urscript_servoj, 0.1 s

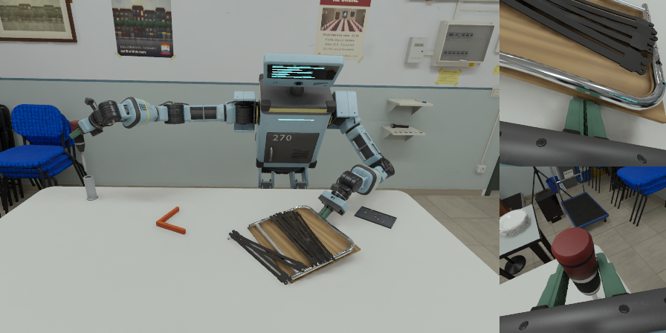R joints 111 82 -66 50 -158 81 71, 323 -944 305, -25 -83 -50, -96 28 0, 37. L joints 64 32 -51 104 -123 54 -11, 535 50 21, 35 -65 -68, -87 -49 2, 2. Torso joints 381. Base. Camera 1504 -263 654, -92 3 -38, 3 100 2
servoj([1.9407, 1.4388, -1.1576, 0.8710, -2.7569, 1.4152, 1.2361]) # right
rq_move(169) # right
servoj([1.1219, 0.5649, -0.8917, 1.8140, -2.1479, 0.9495, -0.1977]) # left
rq_move(251) # left
set_torso([0.381])
set_base([0.000, 0.000, 0.0000])

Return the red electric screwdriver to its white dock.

servoj([1.9422, 1.4392, -1.1573, 0.8736, -2.7597, 1.4181, 1.2351]) # right
rq_move(255) # right
servoj([1.1222, 0.5650, -0.8910, 1.8146, -2.1467, 0.9495, -0.1970]) # left
rq_move(255) # left
set_base([0.000, 0.000, 0.0006])
